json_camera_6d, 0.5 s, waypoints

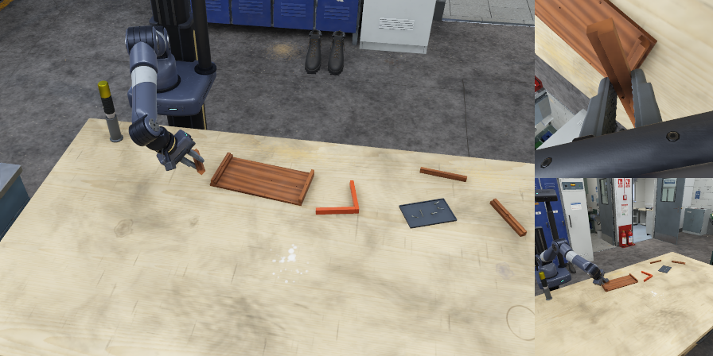R -217 -49 1760, 57 37 74, -69 70 18, 17. Base. Camera 1256, -2 -74 -67
{"arm": {"position": [-0.217, -0.049, 1.760], "rotation": [0.449, 0.610, -0.652, -0.690, 0.701, 0.180], "gripper": 0.017}, "base": [0.000, 0.000, 0.000]}

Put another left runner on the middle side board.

{"arm": {"position": [-0.140, -0.041, 1.796], "rotation": [0.094, 0.874, -0.476, -0.941, 0.234, 0.244], "gripper": 0.000}, "base": [0.000, 0.000, 0.000]}
